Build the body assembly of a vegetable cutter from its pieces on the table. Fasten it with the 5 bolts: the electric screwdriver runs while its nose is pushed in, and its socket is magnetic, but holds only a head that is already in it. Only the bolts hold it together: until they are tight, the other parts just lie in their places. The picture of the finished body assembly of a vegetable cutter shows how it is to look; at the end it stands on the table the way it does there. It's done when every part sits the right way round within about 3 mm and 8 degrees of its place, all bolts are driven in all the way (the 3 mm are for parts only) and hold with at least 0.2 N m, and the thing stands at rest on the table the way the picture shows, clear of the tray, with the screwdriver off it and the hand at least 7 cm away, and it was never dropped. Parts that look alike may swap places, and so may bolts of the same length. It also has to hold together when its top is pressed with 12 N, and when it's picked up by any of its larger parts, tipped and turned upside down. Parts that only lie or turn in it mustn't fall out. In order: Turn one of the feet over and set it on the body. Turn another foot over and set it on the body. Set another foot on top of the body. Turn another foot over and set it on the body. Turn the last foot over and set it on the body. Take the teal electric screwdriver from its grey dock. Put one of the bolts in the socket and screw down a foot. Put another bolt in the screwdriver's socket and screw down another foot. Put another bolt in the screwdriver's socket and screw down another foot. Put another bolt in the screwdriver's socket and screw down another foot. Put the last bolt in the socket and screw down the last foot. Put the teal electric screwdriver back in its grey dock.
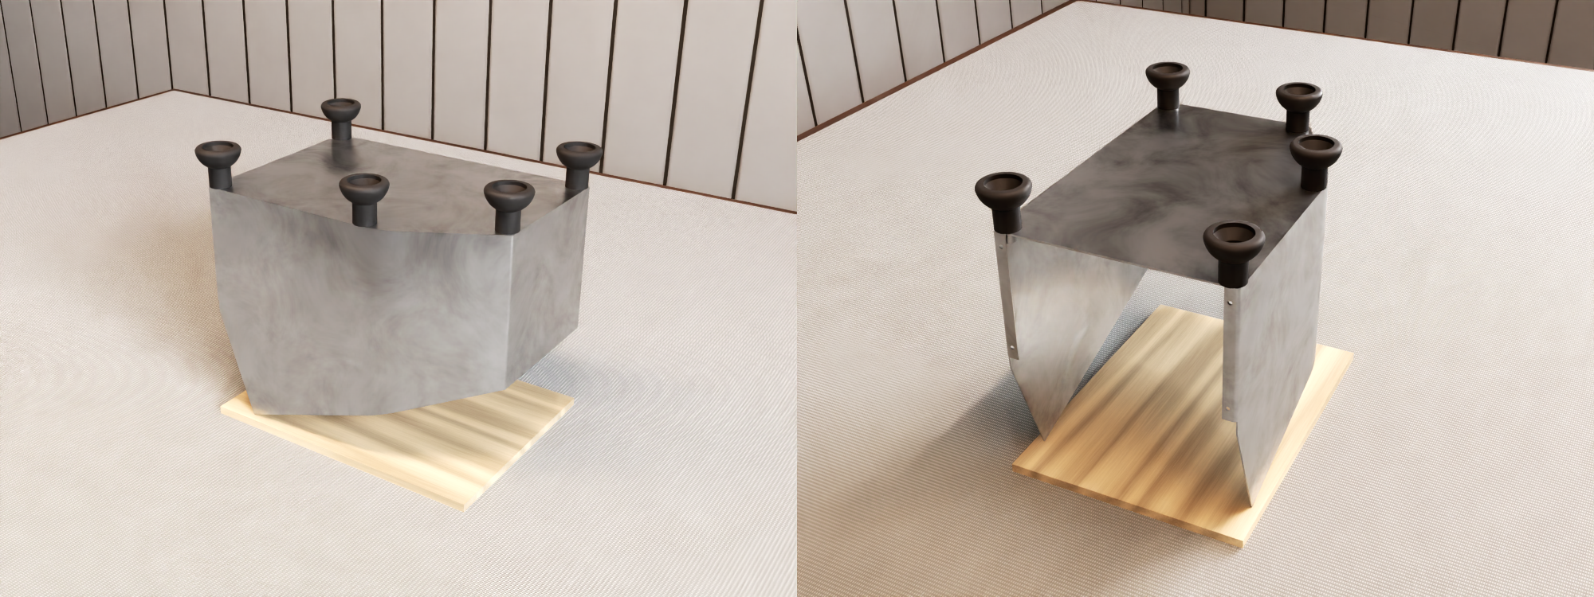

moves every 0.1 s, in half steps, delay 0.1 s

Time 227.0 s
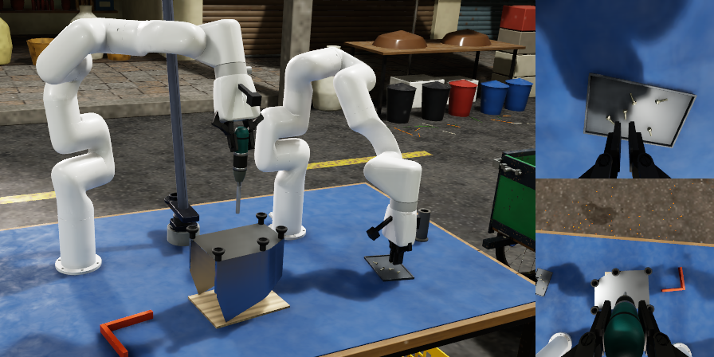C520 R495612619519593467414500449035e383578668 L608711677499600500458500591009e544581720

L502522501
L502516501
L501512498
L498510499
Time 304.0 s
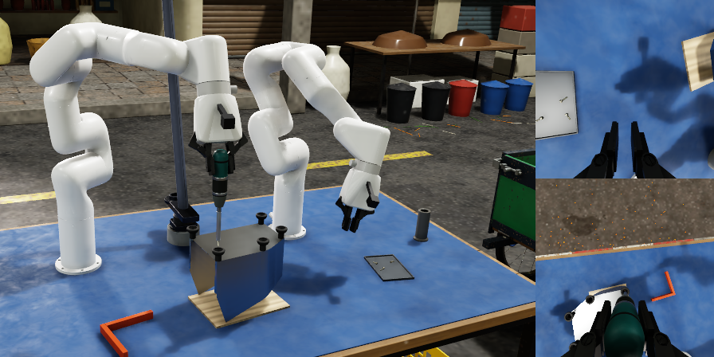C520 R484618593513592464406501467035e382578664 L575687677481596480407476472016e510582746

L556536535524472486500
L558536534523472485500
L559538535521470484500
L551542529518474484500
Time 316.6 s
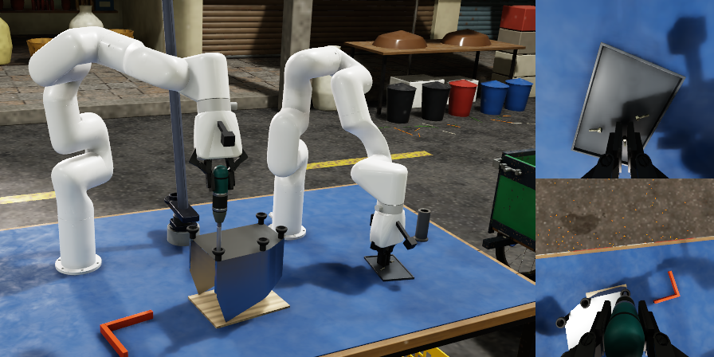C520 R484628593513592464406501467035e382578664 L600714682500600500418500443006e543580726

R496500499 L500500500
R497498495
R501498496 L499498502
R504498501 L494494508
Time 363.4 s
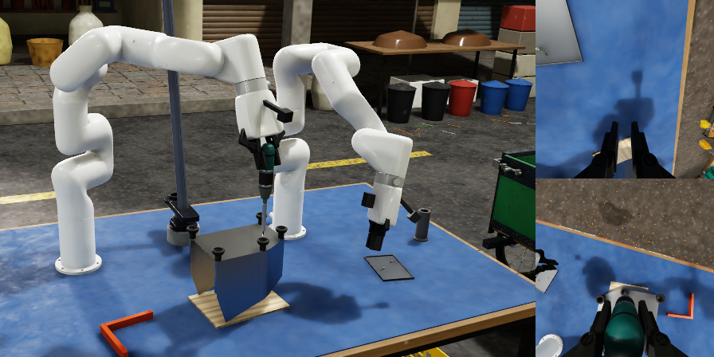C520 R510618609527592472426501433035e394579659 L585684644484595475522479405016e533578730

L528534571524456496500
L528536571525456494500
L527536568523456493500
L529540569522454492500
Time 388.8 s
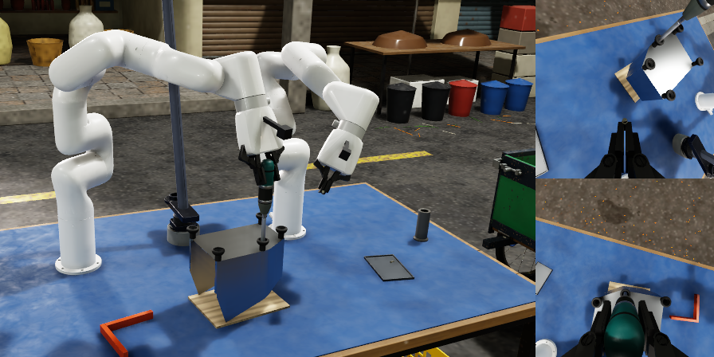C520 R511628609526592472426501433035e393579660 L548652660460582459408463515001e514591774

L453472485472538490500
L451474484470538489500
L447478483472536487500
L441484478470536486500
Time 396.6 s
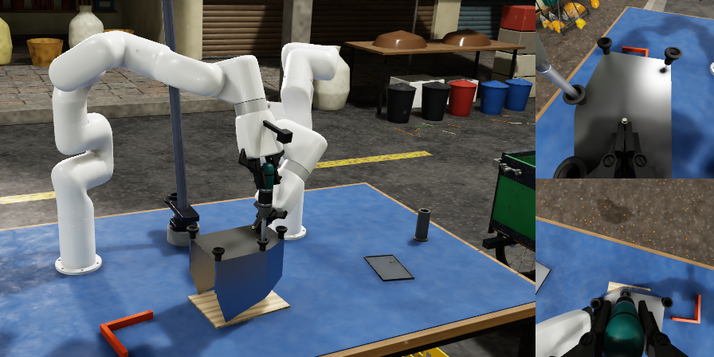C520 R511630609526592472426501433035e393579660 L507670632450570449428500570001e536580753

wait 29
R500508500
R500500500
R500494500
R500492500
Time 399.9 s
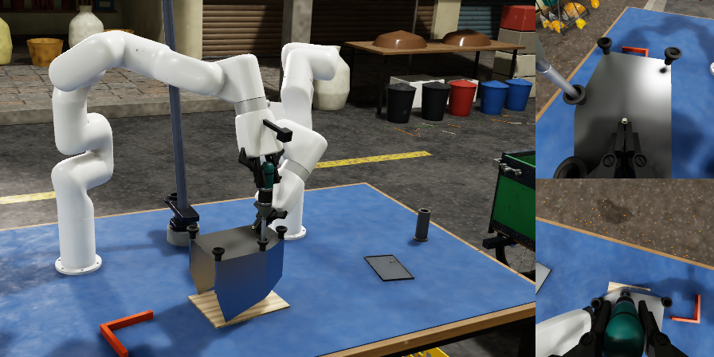C520 R511629609526592472426501433035e393579660 L507670632450570449428500570001e536580753

R500488500
R502484501
R502468501
R502454501
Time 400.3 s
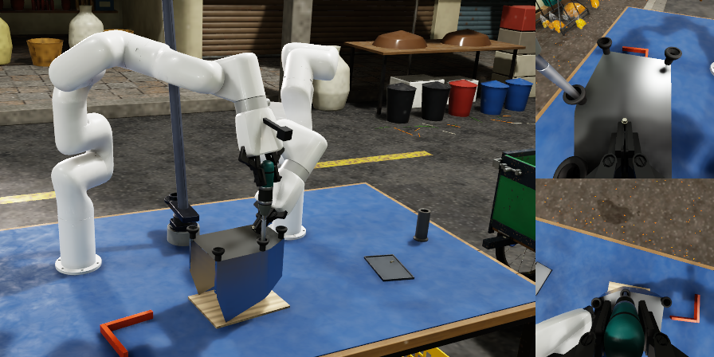C520 R511628609526592472426501433035e393579660 L507670632450570449428500570001e536580753

R499440504 L499500502501502498500
R498426509500498500500 L500486500500504497500
R491416534500490497500 L500458500494510495500
R484426564500480500500 L500426500488516493500
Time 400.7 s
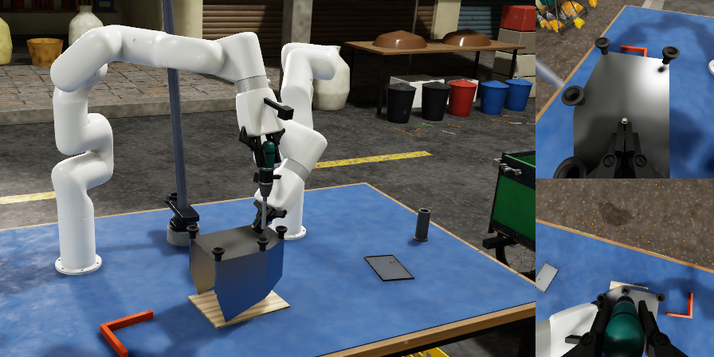C520 R510614610527592472427501432035e394579659 L507669632450570450430502571001e536580753

R482440583500474500500 L503422515487522494500
R482444586500474500500 L509430533487526500500
R486458566500478500500 L515462551488530508500
R492478548500484500500 L517492562489530517500
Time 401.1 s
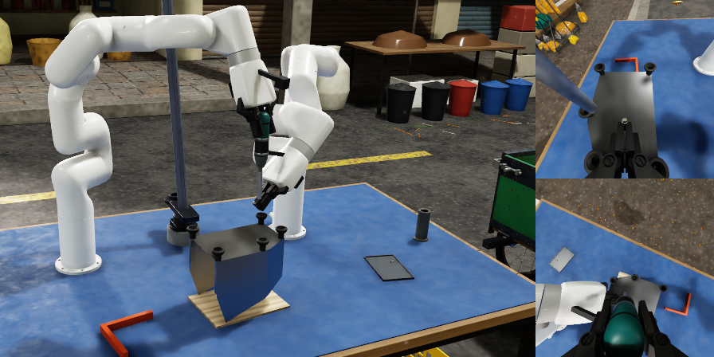C520 R507601628532592477441501419035e388578664 L508653638442565452444512582001e537586768

R498498522 L514516550493528525500
R500502510500498500500 L508516525492526529500
R500506500 L500518500495524532500
R500508497 L498516483495520535500
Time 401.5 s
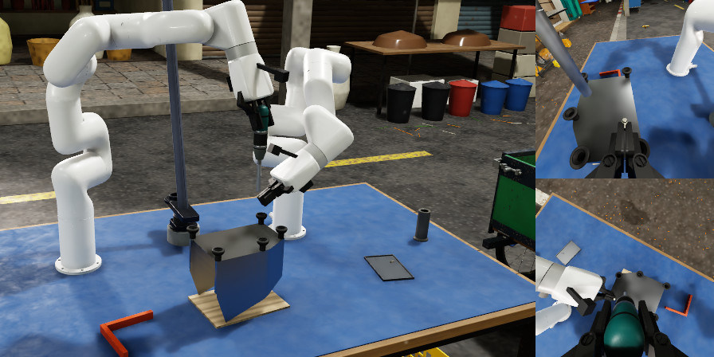C520 R506601631532592478443501418035e387578665 L510656644425552459457508590001e541587769

R500506497 L498514470495516535500
R501504498 L497514462495516535500
L496512461495514535500
L496510461495514535500
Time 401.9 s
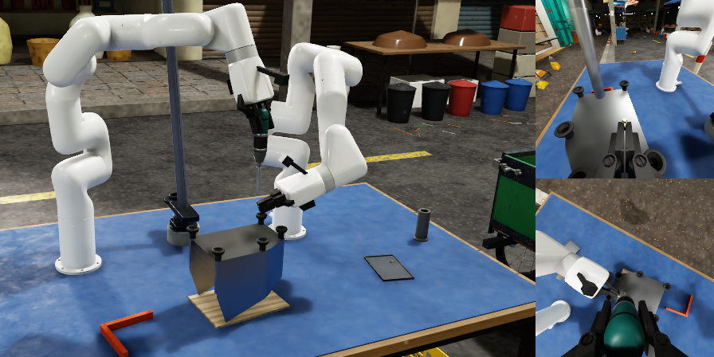C520 R506603631532592478443501418035e387578665 L509658638411532468467502594001e543580747

L498502468496510527500
L498494478496506517500
L500490487498502509500
L499490494
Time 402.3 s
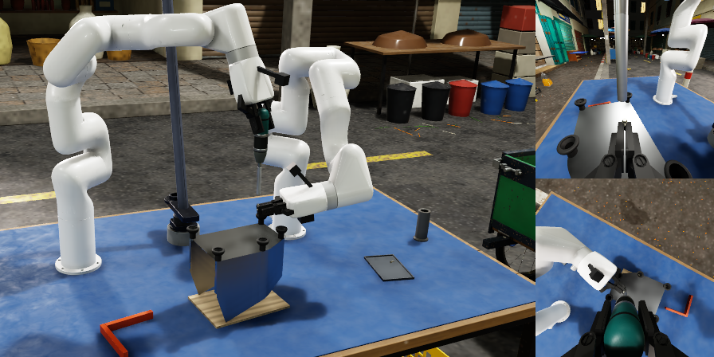C520 R507603631532592478443501418035e387578665 L509658632405516473473500596001e536579724

L501490498
hold
hold
hold
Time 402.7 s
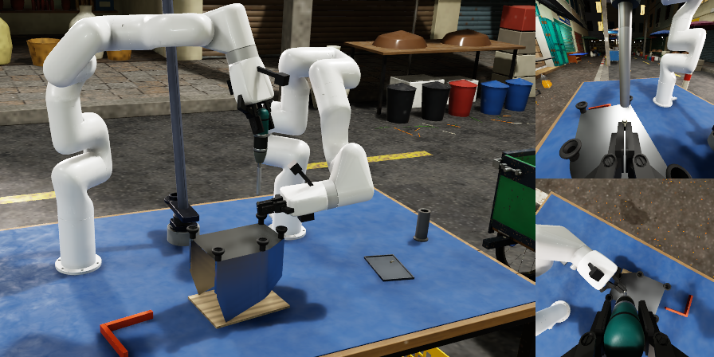C520 R506603631532592478443501418035e387578665 L509657632405515473473500596001e536579724

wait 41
L501494498
L501486498
L501478498
L500480500
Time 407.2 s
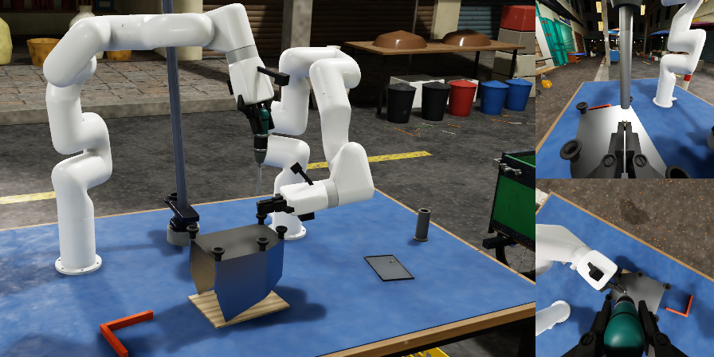C520 R507603631532592478443501418035e387578665 L509655632405515473473500596001e536579725

L500484500
L499490502
L500490500
L500492500
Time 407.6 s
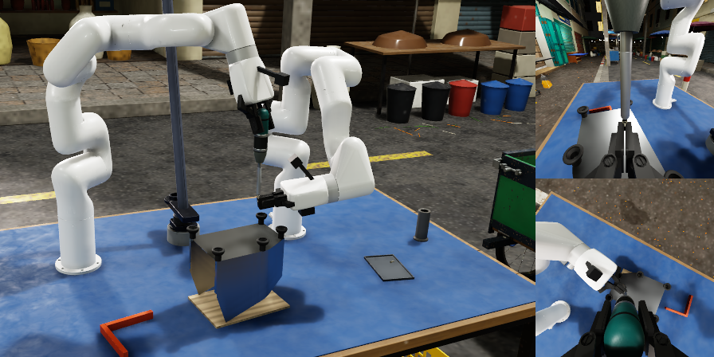C520 R507603631532592478443501418035e387578665 L509652632405515473473500596001e538579728

hold
L500494500
R500500500500504500500 L498496499499496502500
R500500500500510500500 L499496502499492502500
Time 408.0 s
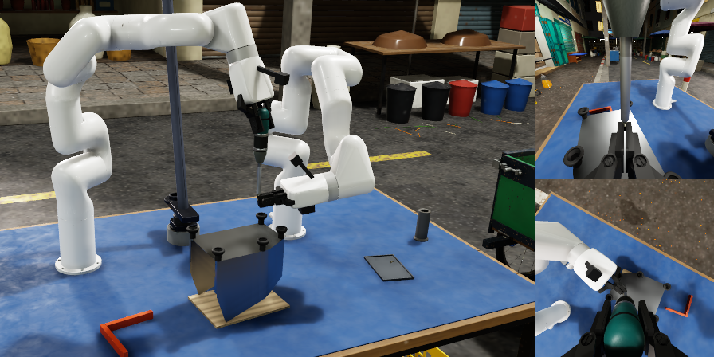C520 R507603631533592478443501418035e387578665 L509651632405515473473500596001e538579729

R500502500500520500500 L499498502500486500500
R500500497500528500500 L500498503500480500500
R498500499500532500500 L499498502499476502500
R500502500499534502500 L500500503499474502500
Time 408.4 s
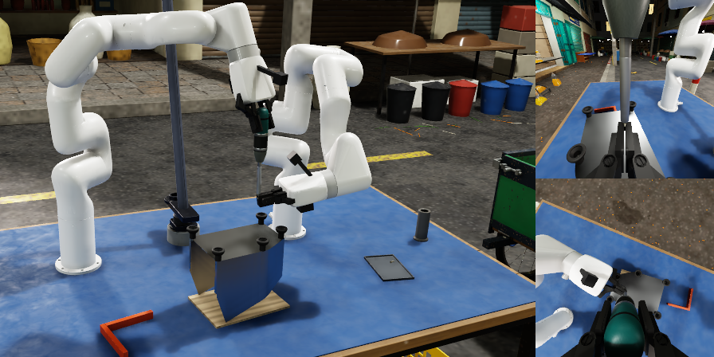C520 R506602630530592475433501426035e388578664 L508651632408515465464500593001e541579736

R500500500499536502500 L499498502500474500500
R502502501500538500500 L500498503500474500500
R498500499500538500500 L499498502500474500500
R499498502498536499500 L499500502500474500500
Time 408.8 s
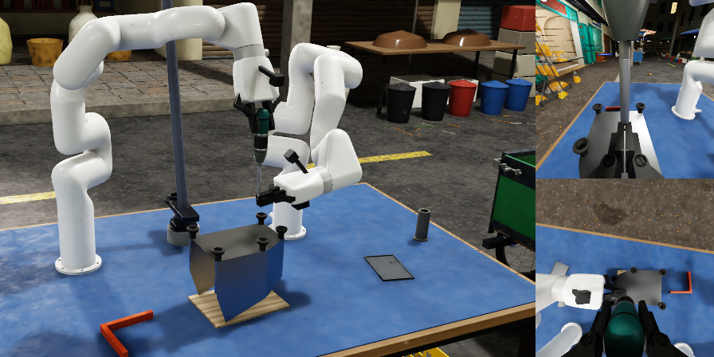C520 R506603630522592468416501445035e392579663 L508651632415515449448500585002e544581749

R500498500498536499500 L499500502500472500500
R499498502498536499500 L500500503500474500500
R500498500500538500500 L499500504500474500500e512520546
R499498502500536500500 L497500503500474500500
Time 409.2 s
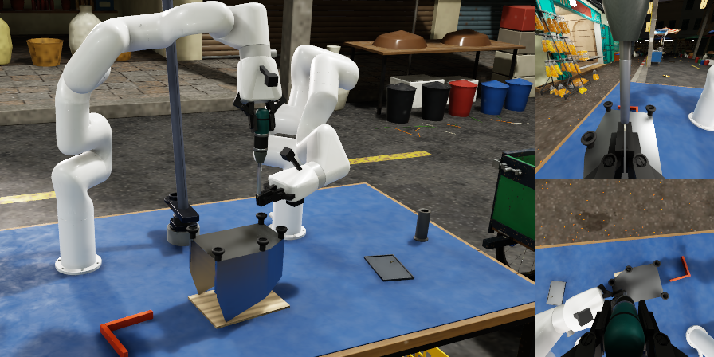C520 R506603630513592463405501469035e398580661 L508651633427515434433500574001e546584760

R499498502499534502500 L497500503500476500500
R499500502498532499500 L499500502500478500500
R500498500498528499500 L499498502499480502500
R500498500500522500500 L497498500500484500500
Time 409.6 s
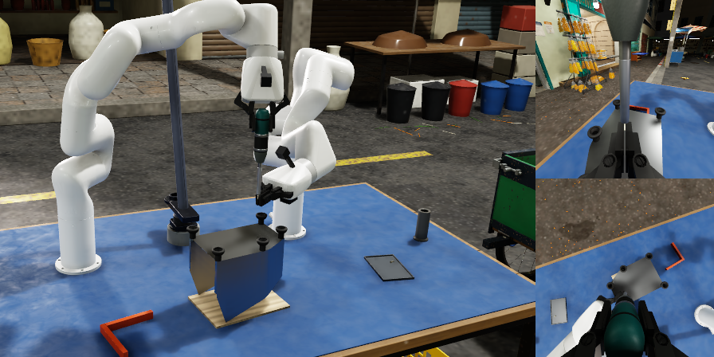C520 R506603630503592461400501493035e405582659 L508651633439515422421500561001e547587767

R500500500500514500500 L497500500500490500500
hold
R500498500
hold
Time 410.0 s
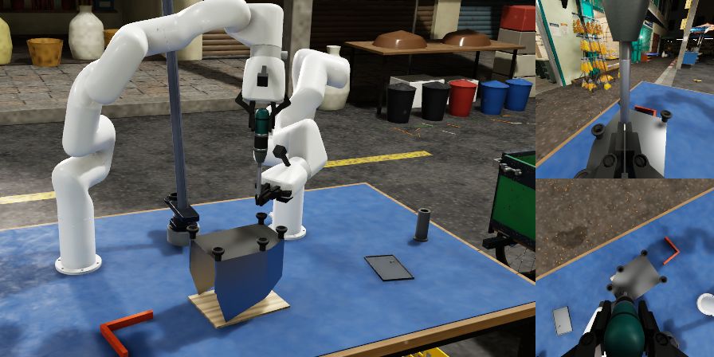C520 R506603630499592461400501504035e409584659 L507651633446515417416500554001e546588769

hold
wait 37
L500500500500500500514
L500500500500500500510
hold
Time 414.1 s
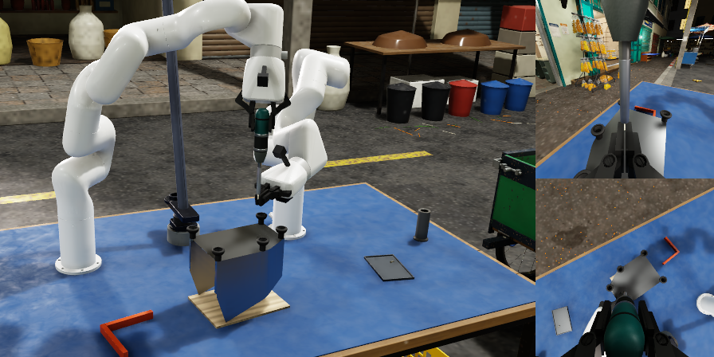C520 R506603630499592461400500504035e409584658 L507651633446515417416500555003e546588769

hold
hold
Le524504496
R500498500 Le552512493
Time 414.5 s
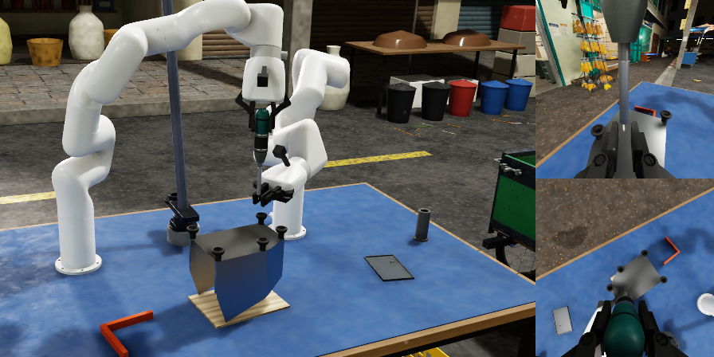C520 R506603630499592461400501504035e409584659 L507651633446515417416500555016e546588769

Le567518490
Le570522487
R500496500 L502500501e567526490
R499490502500498500500 L507500511
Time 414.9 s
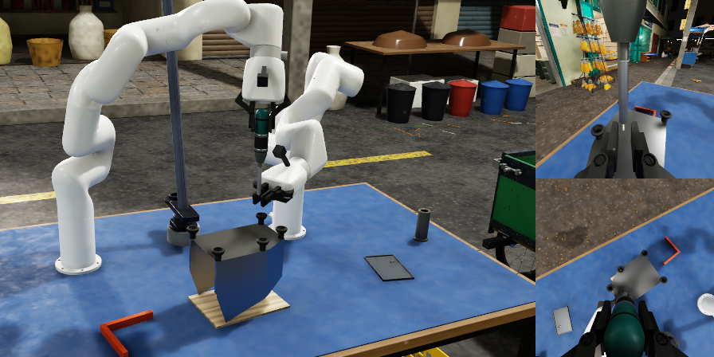C520 R506603630499592461400501504035e409583659 L507651633446515417416500555016e558591767

R499486504500494500500 L516498521e536538529
R501492511500484500500 L540502537505502497500
R504502514500474500500 L559508545509502492500e574606565
R504508514500474500500 L563512533512500489500
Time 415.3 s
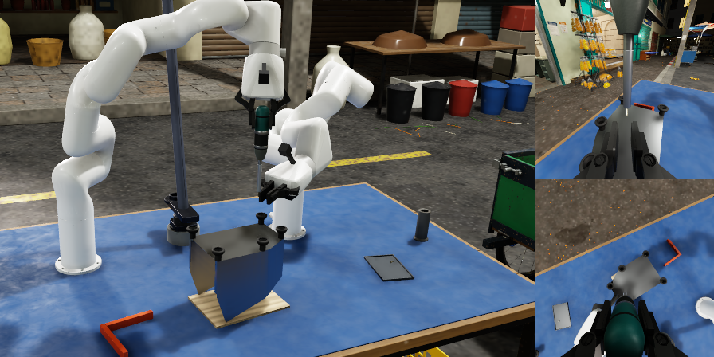C520 R506602631502592461400501496035e408583659 L513651639446517418417500555016e568600772

R502506510500480500500 L554514513510500488500e631654477
R501504511500482500500 L549514496510498488500
R502504510500482500500 L548520495513498490500e601644412
R502504510501480498500 L557524497516500487500
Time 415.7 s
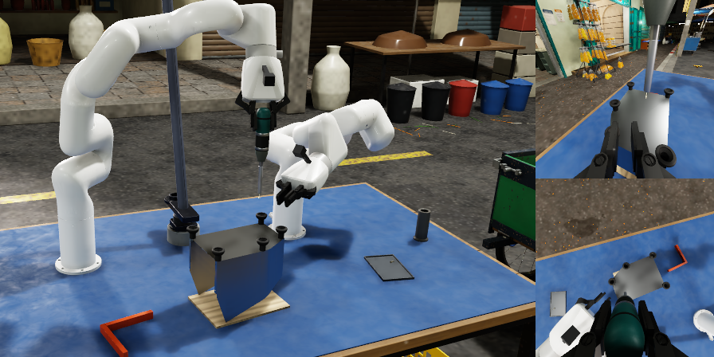C520 R507603634509592461402501479035e402581661 L525655642447528420417502555016e596638766

R503508515503472500500 L579534497522502482500
R503510518500466500500 L594538498526502477500e526556439
R503510518500466500500 L590536500526504477500e526592413
R505510517500468500500 L581534501523504478500e514648368
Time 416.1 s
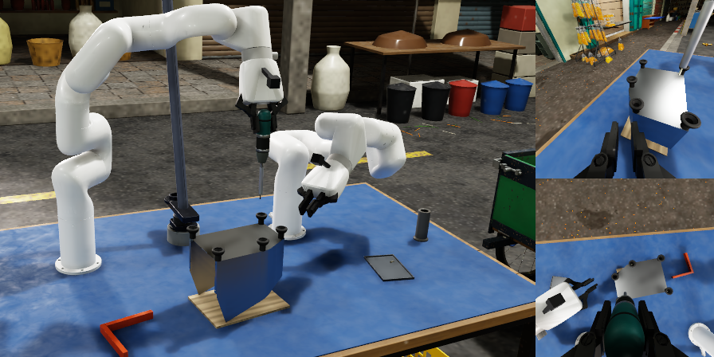C520 R508605637516592464408501461035e397580662 L540661642451545426418505557016e601649758

R503508515500468500500 L571532501522500482500e490660346
R503508518500466500500 L543522501517498488500e481598392
R503504515501474498500 L516508500
R502502507500488500500
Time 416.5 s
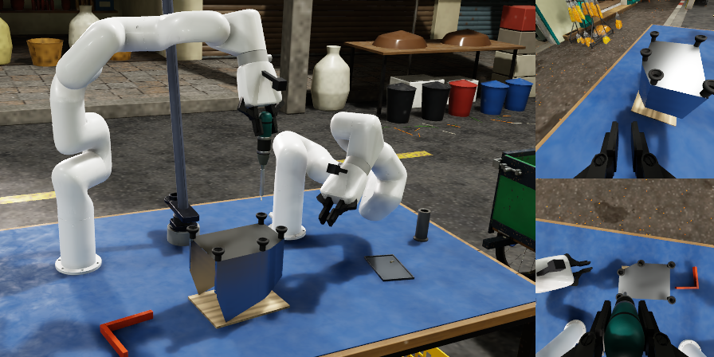C520 R508608640523592469419500441035e392579664 L551666643455558432420506559016e600677733

L501500498
R499498502 L503498500
hold
hold
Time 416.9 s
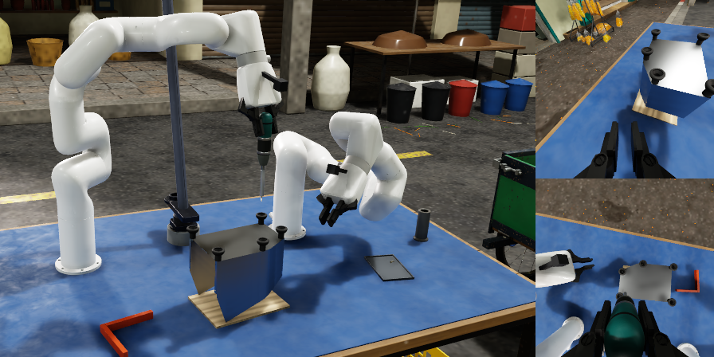C520 R508608641524592469421500439035e390578665 L551666642455559433419506559016e601676732

hold
hold
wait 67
L501498498
L503494493497496500500
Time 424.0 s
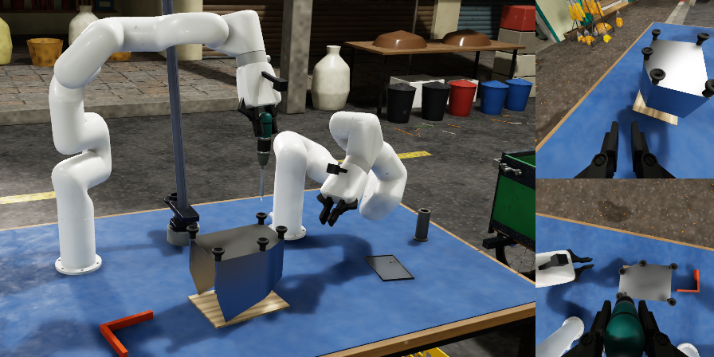C520 R508608641524592469421500439035e390578665 L552666642455559433419506559016e601676732

L509486482493490499500e507482516
L517478473490486500500e510464529
L524470463486484499500e513450538
L532464457482480501500e512440546
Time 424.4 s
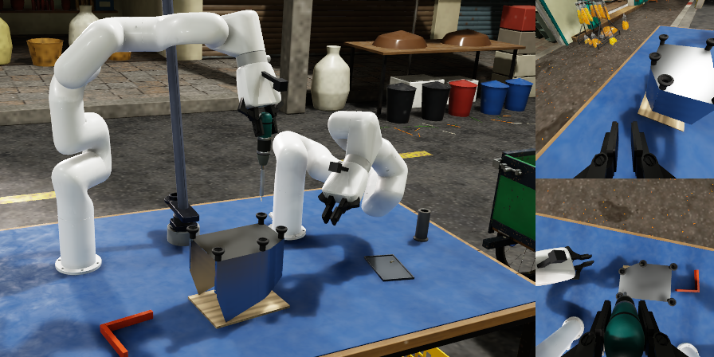C520 R508608641524592469421500439035e390578665 L553664639459556428416509554016e602672734

L539458452477478500500e509428556
L543456450476478498500e504416562
L550452448474478497500e494404567
L555456451474482497500e484398571
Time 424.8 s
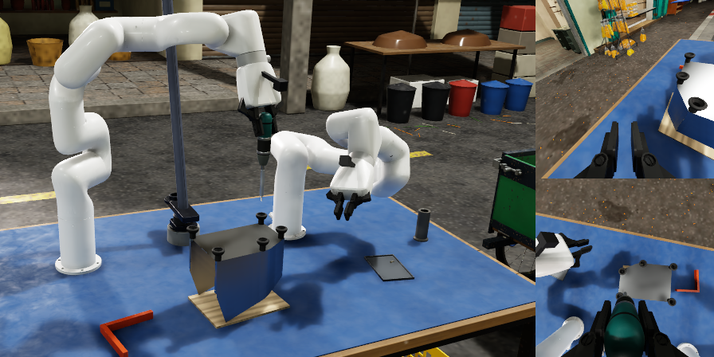C520 R508608641524592469421500439035e390578665 L561656629471545416409516539016e604657745

L558460457474486494500e471390574
L558470467477490494500e457384573
L553482476481494492500e445382566
L551498487487500494500e432386556
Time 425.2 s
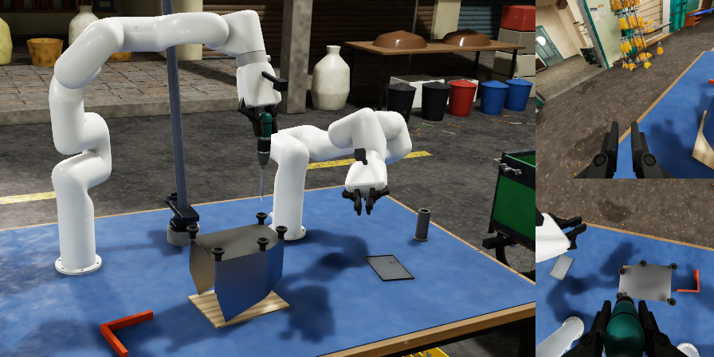C520 R508608641524592469421500439035e391578665 L572648620482531407407524526016e599634758

L547516499494506495500e424390544
L546532514500508497500e418398532
L535550530507512501500
L537558543513512506500e415414503
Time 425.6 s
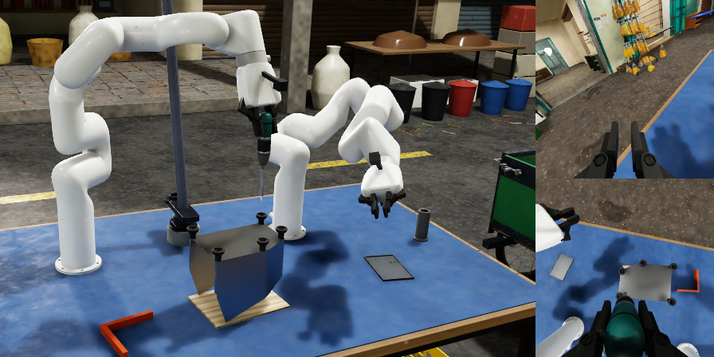C520 R508608641524592469421500439035e391578665 L581650618481528406408529527016e583611766

L530570555518512509500e415420488
L524572566523510513500e421430477
L519572575523510516500e427440469
L514564575525508517500e438450465
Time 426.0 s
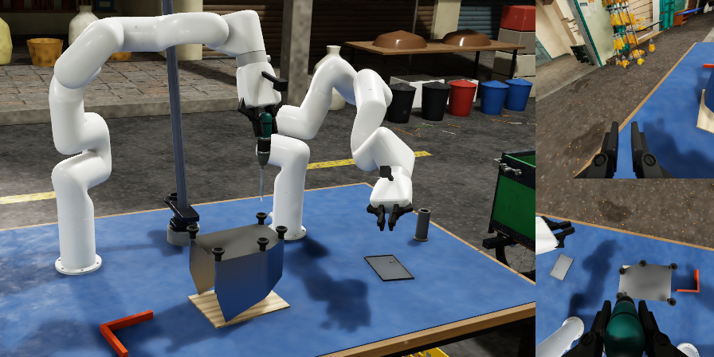C520 R508608641524592469421500439035e391578665 L587663629472537411409520537016e567595765

L509558574523506519500e448460463
L506548569522504518500e458468463
L504538559519504515500e469476468
L500526544514502511500
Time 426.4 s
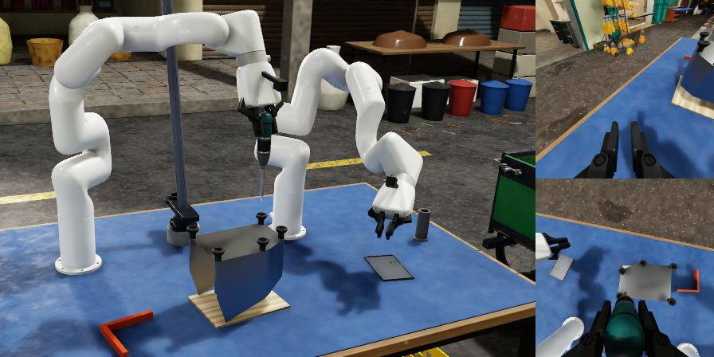C520 R508608641524592469421500439035e390578665 L590676645463547420409501542016e554585756

L500516528509502508500e487490482
L499508514
hold
hold
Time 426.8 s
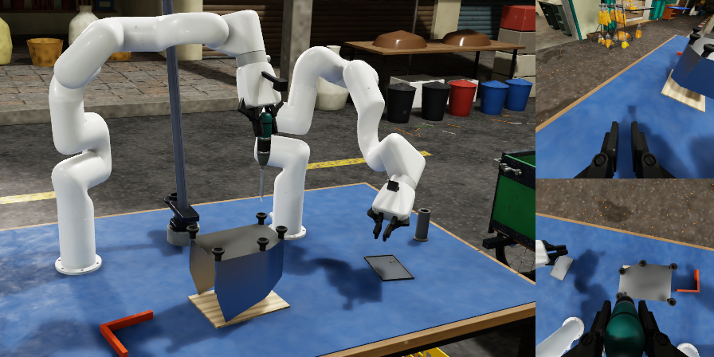C520 R508608641524592469421500439035e390578665 L589678650460550423410494543016e552584754

hold
hold
hold
hold
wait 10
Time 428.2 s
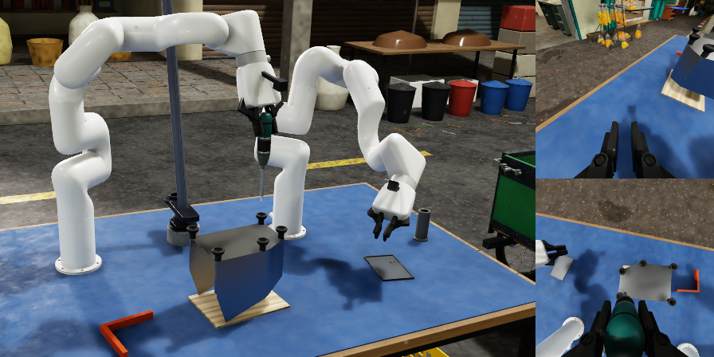C520 R508608641524592469421500439035e390578665 L589678650460550423410494543016e552584754

hold
hold
hold
hold
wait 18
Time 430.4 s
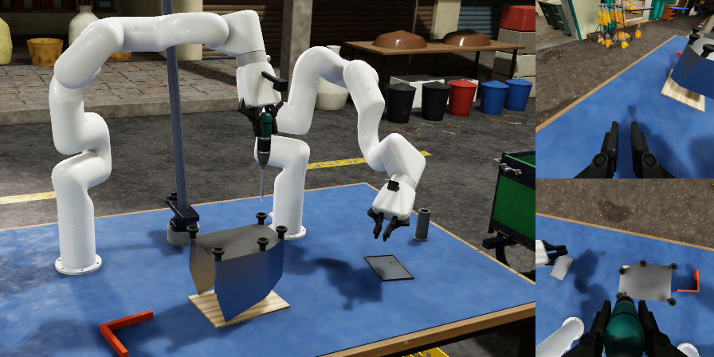C520 R508608641524592469421500439035e390578665 L589678650460550423410494543016e552584754

hold
hold
hold
hold
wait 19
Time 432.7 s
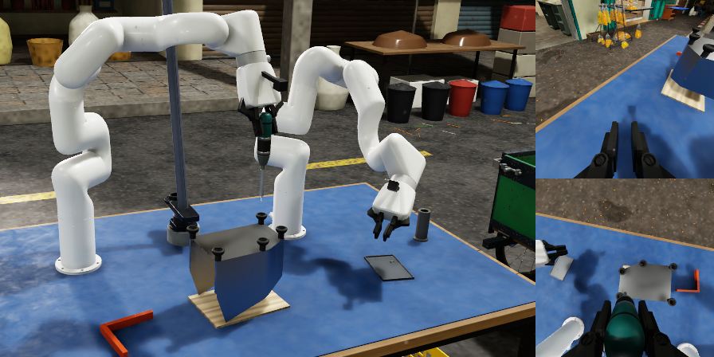C520 R508608641524592469421500439035e390578665 L589678650460550423410494543016e552584754

hold
hold
hold
hold
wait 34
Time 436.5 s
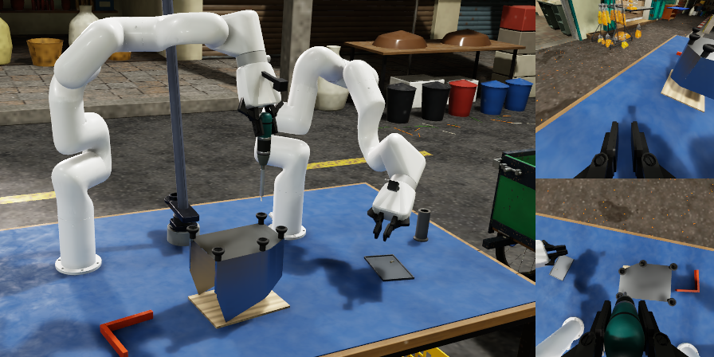C520 R508608641524592469421500439035e390578665 L589678650460550423410494543016e552584754

hold
hold
hold
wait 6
R500492503500498500500 L501500506504500498500
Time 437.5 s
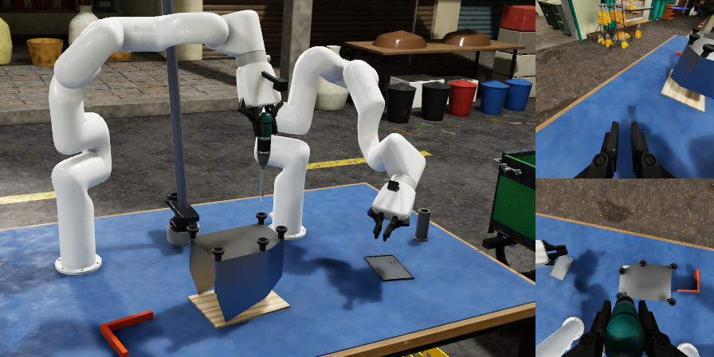C520 R508608641524592469421500439035e390578665 L589678650460550423410494543016e552584754

R499486504500494500500 L499502514507502495500
R501490511501484498500 L499506527513504487500
R503504515501474498500 L496510540518506481500
R502516520500466500500 L495512547523508478500
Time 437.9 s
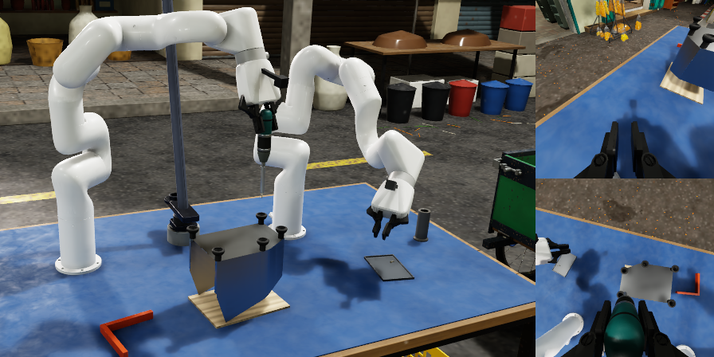C520 R509607642527592472426501433035e390578665 L589679654462557427410497544016e549583755

R501518521500462500500 L494514552526508474500
R500516523501460498500 L496514553529510474500
R501518521501462498500 L497512554529512474500
R501524518500470500500 L499510553530512475500
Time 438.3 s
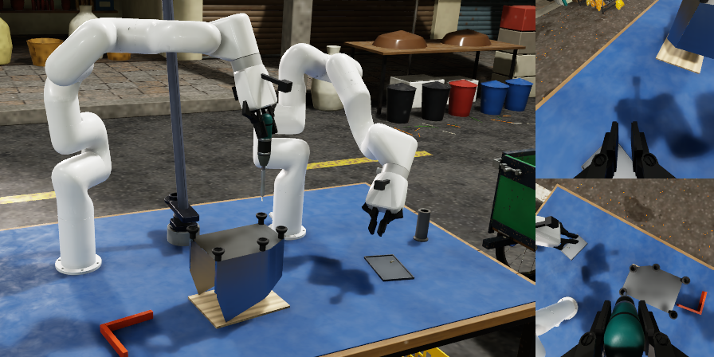C520 R509611646533592480446501416035e385578667 L589682665470575442413504550016e539583760

R500530516500478500500 L499512553530512475500
R499524504500488500500 L503514554530514475500
R500516500 L513514554532514477500
R499506502 L524516550532514479500
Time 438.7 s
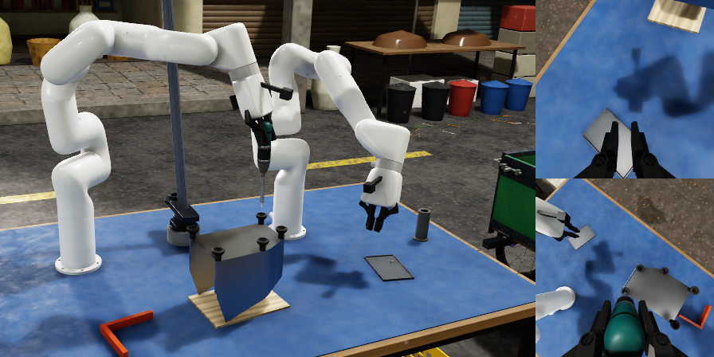C520 R509616649536592485458501409035e382578668 L589685677481591463420508560016e529583762

R499506502 L538518549532514479500
R500504500 L560522546532514479500
R500504500 L578526540531514481500
R500502500 L582544532529512483500
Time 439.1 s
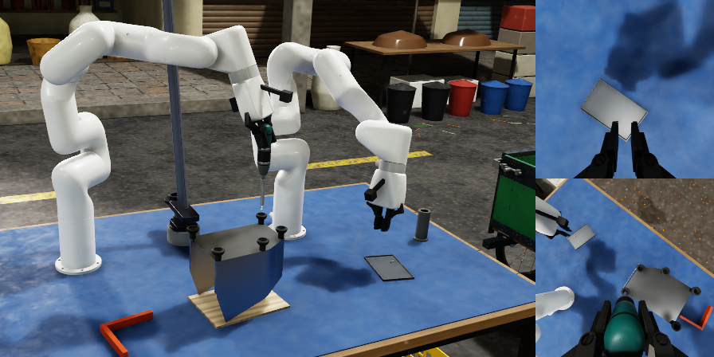C520 R509618649536592485458501409035e382578668 L598689685491598483426505568016e529581756

L570562525525510484500
L543570514519508489500
L519562505509504495500
L503546500
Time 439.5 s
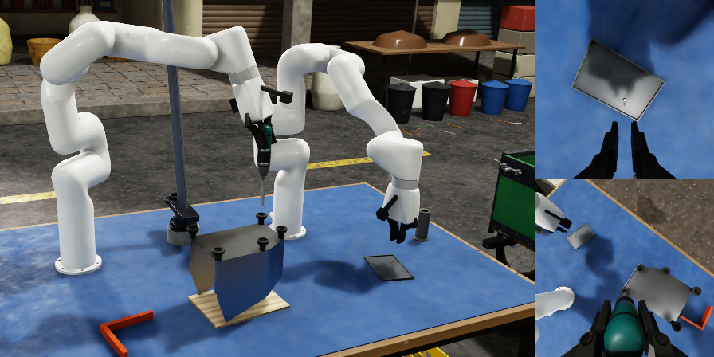C520 R509618649536592485458501409035e382578668 L610700690499600499431500573016e538578738

L500528500501500498500
L501512498
L500508500
L500506500
